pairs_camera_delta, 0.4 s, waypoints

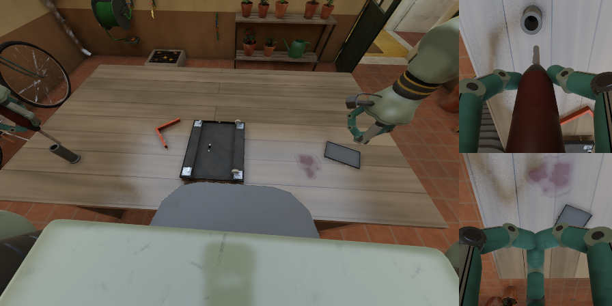R 363 -46 437, 0 53 85, 57 -69 44, 0, tips 0 -7 132, 6 3 131, -6 4 131. L -663 -97 502, -1 54 84, -40 -78 49, 25, tips 0 22 145, 11 -15 144, -20 -5 144. Base. Camera 1364, 0 -53 -85

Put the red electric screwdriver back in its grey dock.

R: position x=+0 y=+0 z=+0 rotation rx=+0.0 ry=-0.1 rz=+0.0 thumb thumb_x=+0 thumb_y=+4 thumb_z=-2 index index_x=-5 index_y=-2 index_z=-4 middle middle_x=+6 middle_y=-3 middle_z=-4 | L: position x=-41 y=+7 z=+0 rotation rx=-0.1 ry=-8.3 rz=-12.3 grip=-15 thumb thumb_x=+1 thumb_y=-21 thumb_z=-11 index index_x=-23 index_y=+19 index_z=-20 middle middle_x=+27 middle_y=+12 middle_z=-17 | base forward=+0 left=+0 turn_left=+0.0
